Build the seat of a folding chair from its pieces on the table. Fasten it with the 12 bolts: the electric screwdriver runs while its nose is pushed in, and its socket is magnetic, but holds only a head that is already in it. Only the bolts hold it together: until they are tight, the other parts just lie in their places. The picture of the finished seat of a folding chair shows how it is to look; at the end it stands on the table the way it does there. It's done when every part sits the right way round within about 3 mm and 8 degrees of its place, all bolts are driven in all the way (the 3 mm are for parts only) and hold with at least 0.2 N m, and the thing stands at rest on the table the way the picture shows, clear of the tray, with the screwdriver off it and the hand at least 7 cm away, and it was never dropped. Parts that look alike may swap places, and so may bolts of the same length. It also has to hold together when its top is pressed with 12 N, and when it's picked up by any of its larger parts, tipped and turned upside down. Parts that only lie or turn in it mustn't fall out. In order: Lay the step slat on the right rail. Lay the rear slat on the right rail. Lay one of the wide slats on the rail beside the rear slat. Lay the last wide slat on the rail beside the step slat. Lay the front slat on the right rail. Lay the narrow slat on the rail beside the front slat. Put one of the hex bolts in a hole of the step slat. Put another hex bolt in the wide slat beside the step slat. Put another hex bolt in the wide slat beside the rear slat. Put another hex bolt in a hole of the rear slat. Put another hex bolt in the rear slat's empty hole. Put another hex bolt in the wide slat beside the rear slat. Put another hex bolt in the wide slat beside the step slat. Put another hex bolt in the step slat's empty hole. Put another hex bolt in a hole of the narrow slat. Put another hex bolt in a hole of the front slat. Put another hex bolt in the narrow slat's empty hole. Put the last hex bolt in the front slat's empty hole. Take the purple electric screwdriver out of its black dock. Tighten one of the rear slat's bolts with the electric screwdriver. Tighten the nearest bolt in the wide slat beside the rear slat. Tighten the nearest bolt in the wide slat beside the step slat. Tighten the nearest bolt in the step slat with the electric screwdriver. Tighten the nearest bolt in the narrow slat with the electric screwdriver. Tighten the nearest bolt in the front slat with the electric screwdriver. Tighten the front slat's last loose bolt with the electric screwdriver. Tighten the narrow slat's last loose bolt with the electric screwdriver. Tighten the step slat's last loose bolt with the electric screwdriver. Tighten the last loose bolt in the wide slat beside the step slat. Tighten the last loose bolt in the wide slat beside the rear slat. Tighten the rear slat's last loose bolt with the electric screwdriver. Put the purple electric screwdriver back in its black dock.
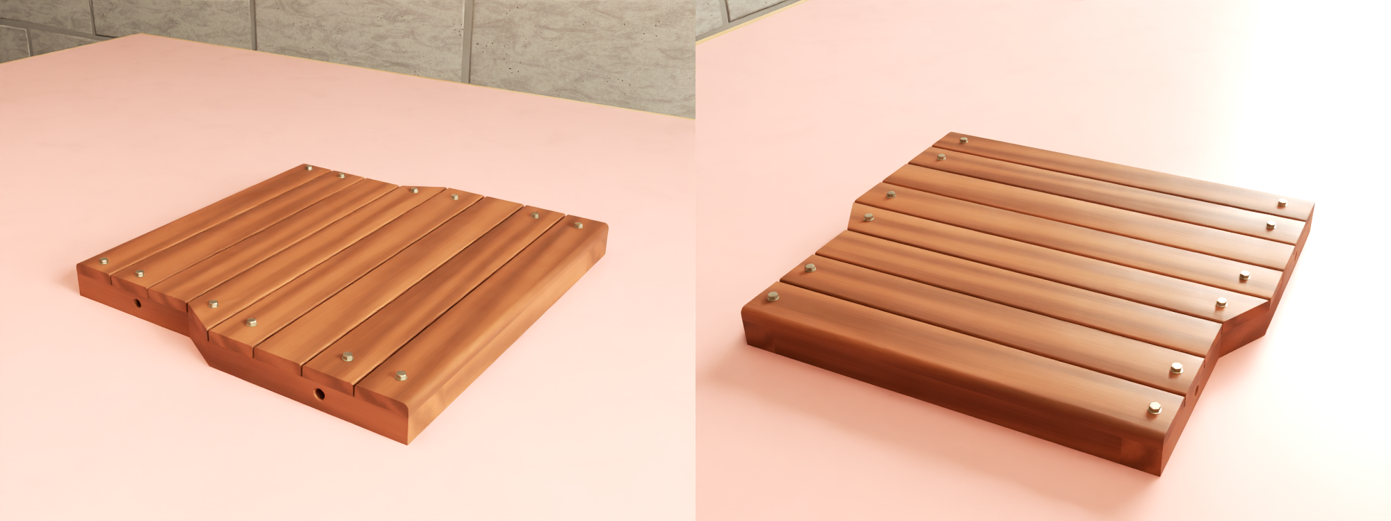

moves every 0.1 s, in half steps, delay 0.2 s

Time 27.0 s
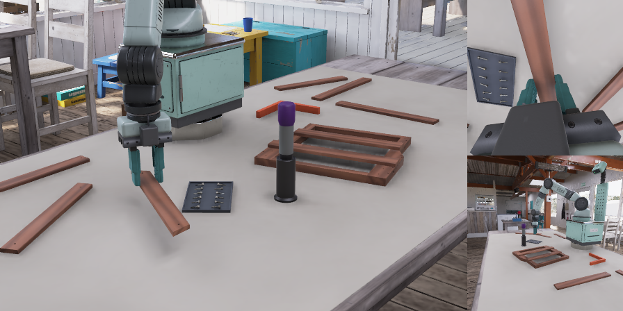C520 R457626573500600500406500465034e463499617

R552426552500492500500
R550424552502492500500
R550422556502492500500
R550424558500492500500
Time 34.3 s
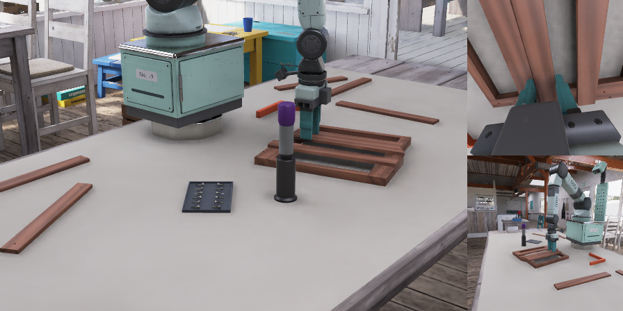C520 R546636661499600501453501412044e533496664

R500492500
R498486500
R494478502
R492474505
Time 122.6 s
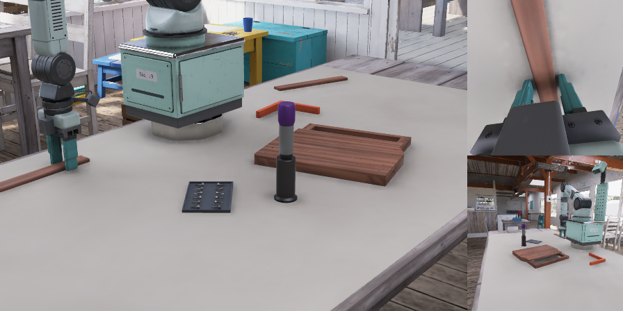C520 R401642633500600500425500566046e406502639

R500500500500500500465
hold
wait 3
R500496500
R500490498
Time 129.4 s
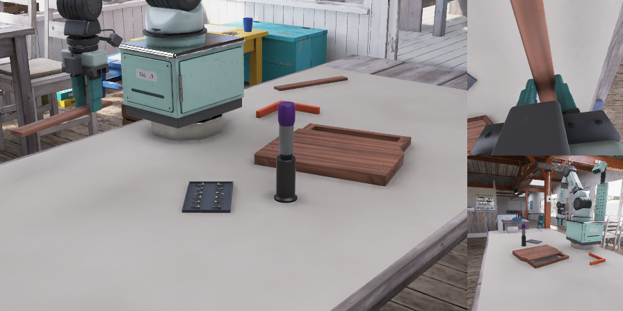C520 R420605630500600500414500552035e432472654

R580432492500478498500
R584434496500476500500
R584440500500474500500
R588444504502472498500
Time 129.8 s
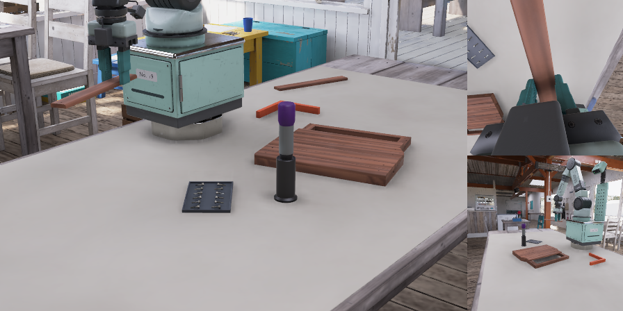C520 R435592628500600500408500540035e447462667

R588446504502470498500
R593454507500468498500
R593468511500468498500
R599482513500466500500
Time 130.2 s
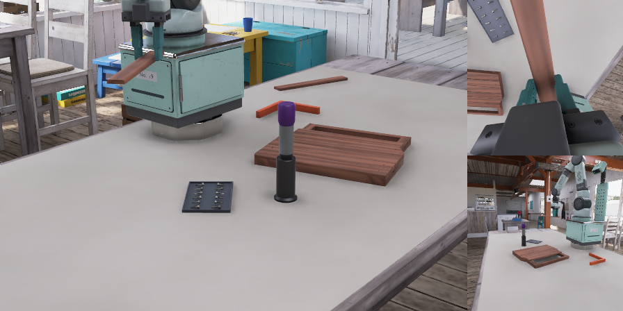C520 R456578629500600500401500517035e459457680

R605494514500464500500
R610502518500462498500
R604504524500464498500
R602504529500464498500
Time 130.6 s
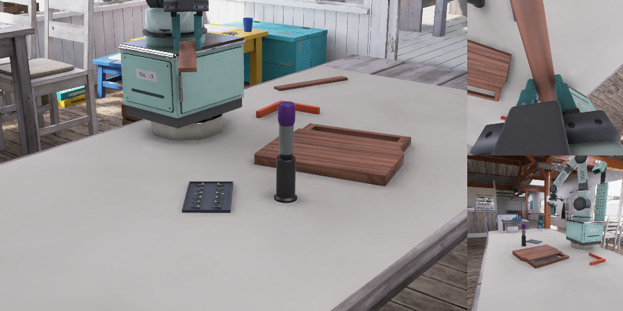C520 R478575632499600500400499491035e465456687

R604504530500464498500
R599510531500466498500
R597518535500466498500
R589530538502468498500
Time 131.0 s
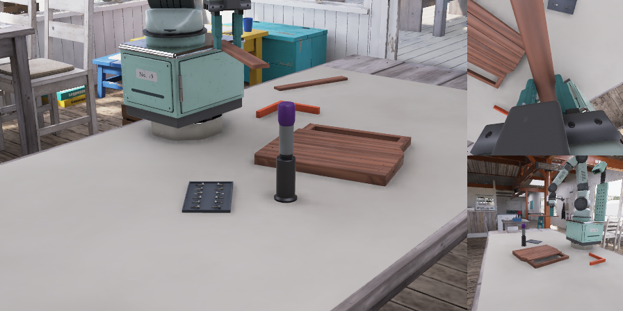C520 R496575638499600500405499469035e468457685

R583540538502470498500e525518424
R581548542500472498500
R580552546500474498500
R580558548500474500500
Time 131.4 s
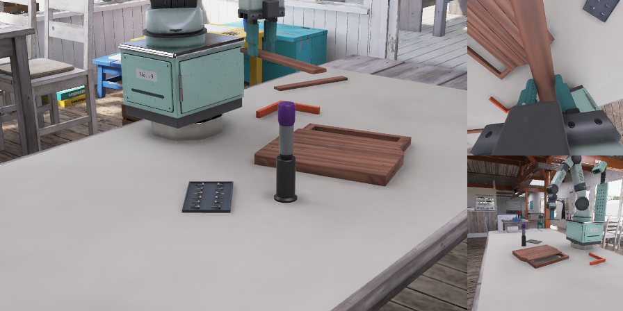C520 R517582647500600501417500445035e472459673

R576562547500476500500
R570566549500478498500
R562570554500480498500
R558570556500482500500e598548495
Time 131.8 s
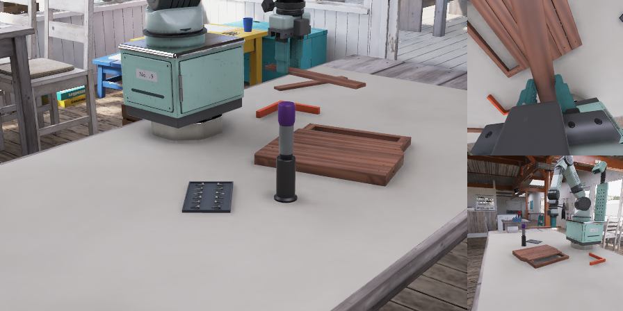C520 R534595657499600500428500430035e488466660

R556570554500482500500
R556570554500482498500
R552568554500482498500
R550572552500482500500
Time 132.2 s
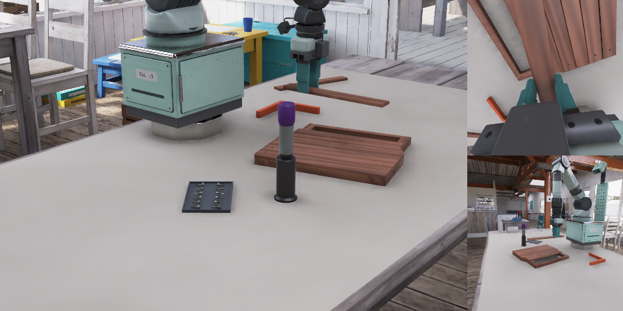C520 R546610669499600501439500421035e509477658

R548574551500484500500
R539568541500486498500
R532560530500490498500
R521544516500494498500
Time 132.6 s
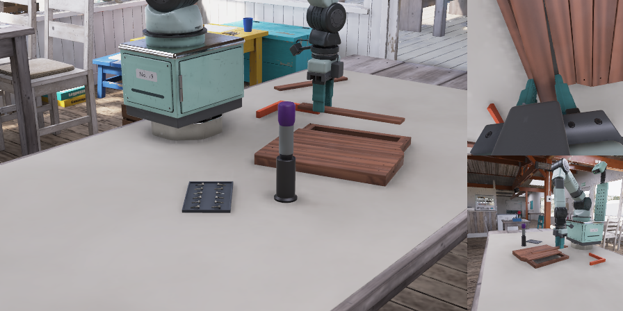C520 R557626680499600501449500414035e528490665

R511528509
R504512504
hold
hold
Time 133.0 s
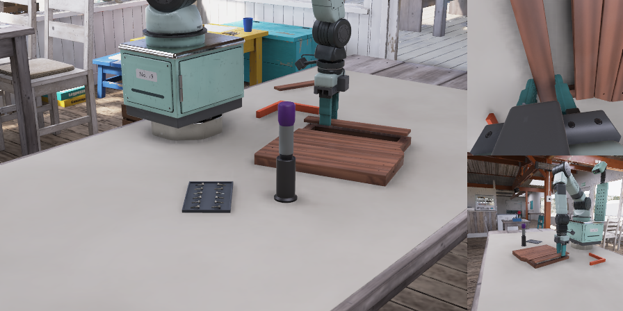C520 R560635684500600501452500412035e537498671

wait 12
R500502500500498500500
R502504500
R504506500
R504508500
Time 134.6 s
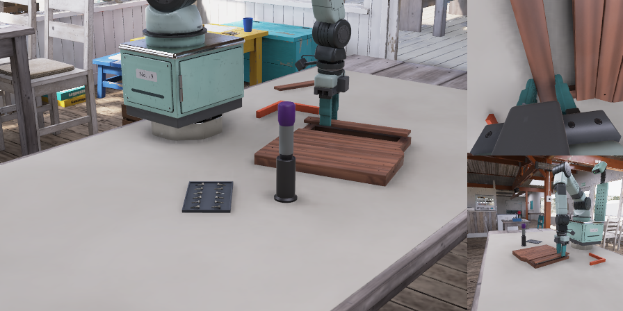C520 R560635684500600501453500412035e537499671

R502508500e504508500
R500506500
hold
R500502500
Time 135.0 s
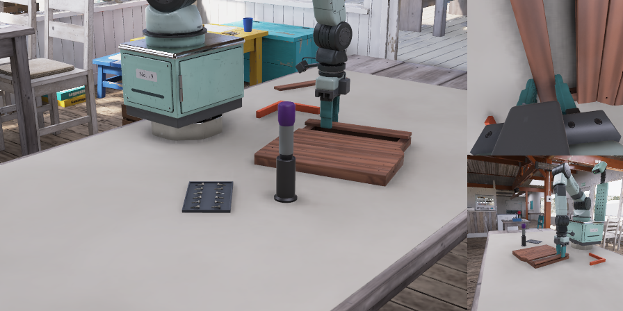C520 R561636684500600501453500412035e538500671

R500502500
hold
hold
hold
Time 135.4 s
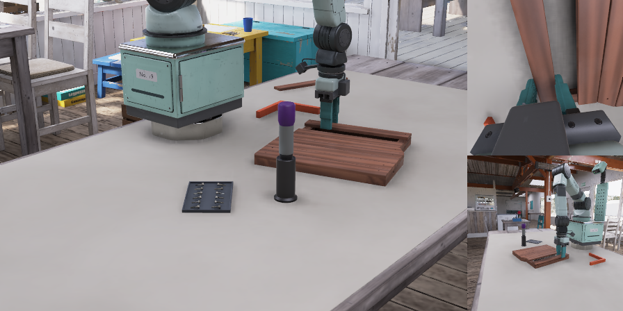C520 R561637684500600501453500412035e539501671

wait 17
R500500502
hold
R500500502
hold
hold
hold
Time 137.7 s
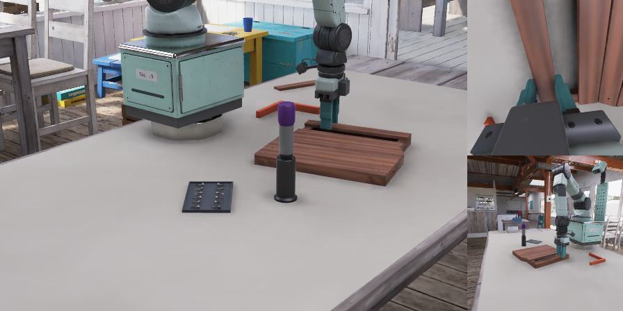C520 R561637684500600501453500412035e539501672

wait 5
R500498500500498500500
R500500498
hold
hold
hold
hold
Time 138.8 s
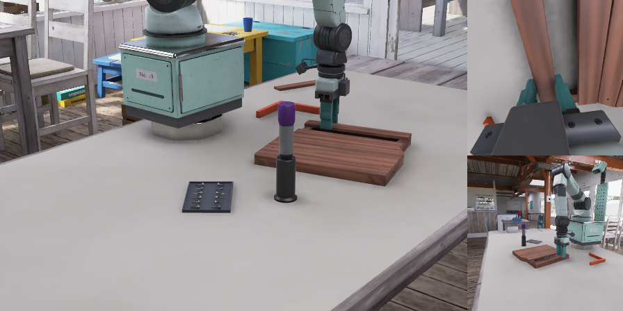C520 R561637684500600501454500411035e539501671

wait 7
R500502500
R500504500
hold
hold
R498502500
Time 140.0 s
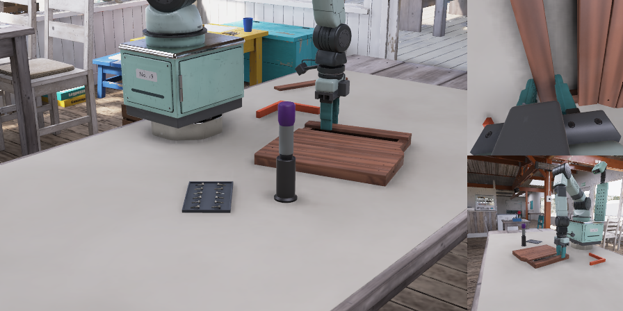C520 R561637684500600500454500411035e539501672

hold
hold
R500502500500498502514
R500502500500498502512
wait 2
R498498500500500500500
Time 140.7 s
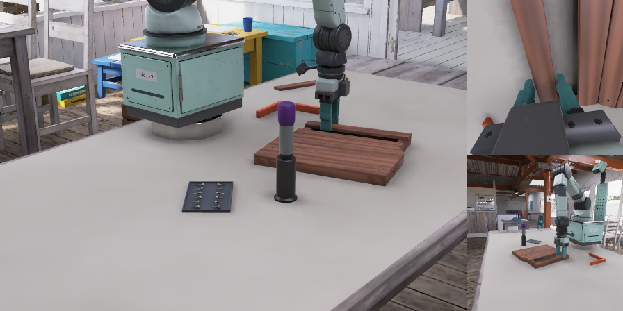C520 R561638684500600500454500411047e539501672

R500492500
R500484500
R496476502
R492474505
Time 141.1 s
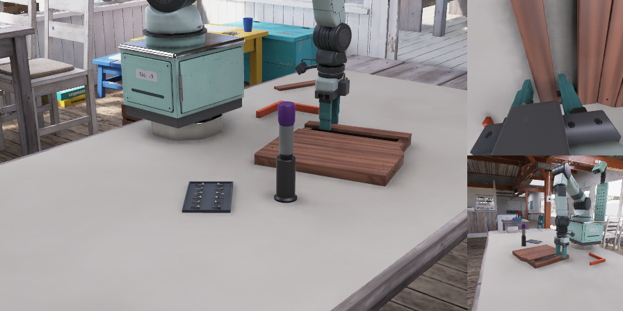C520 R561637684500600500454500411047e539501672

R492478505
R492484505
R496492502
hold
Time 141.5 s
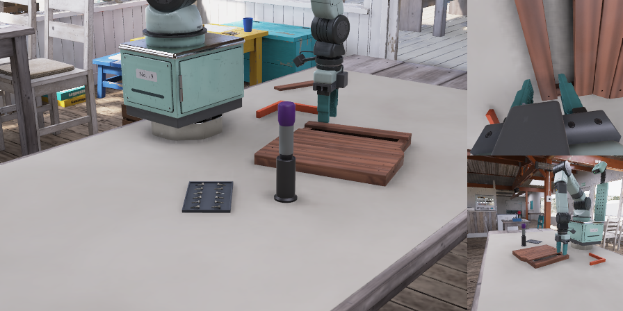C520 R559632685500600500454500411047e536497671

hold
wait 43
R500496504
R501492508500498500500
R498488526500492500500
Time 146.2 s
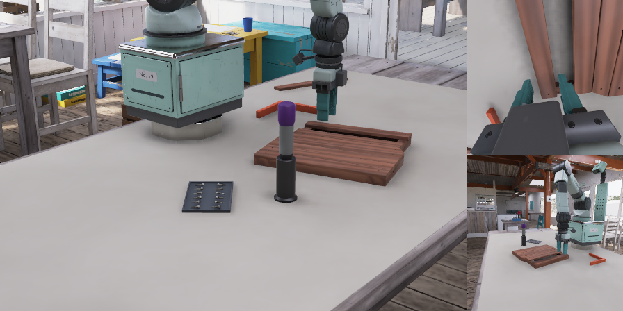C520 R559631685500600500454500411047e535496671

R495484546500486500500
R495482569500480500500e501488538
R496486585500476500500
R495490597500474500500
